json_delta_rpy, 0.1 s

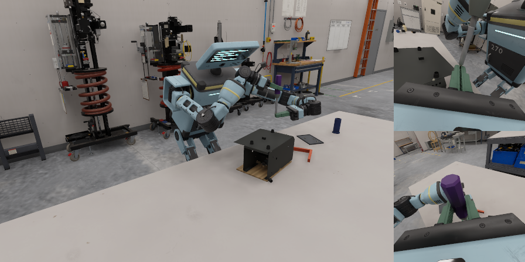R 511 132 377, 54 76 -37, 82 -58 1, 27. L 512 134 226, -47 -87 -14, -88 47 0, 2. Base. Camera 1352 -924 624, -79 50 -35, 54 84 -4

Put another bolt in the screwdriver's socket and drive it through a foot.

{"right": {"position": {"x": 0.9, "y": 0.3, "z": -1.0}, "grip": 0.00}, "left": {"grip": 0.03}}
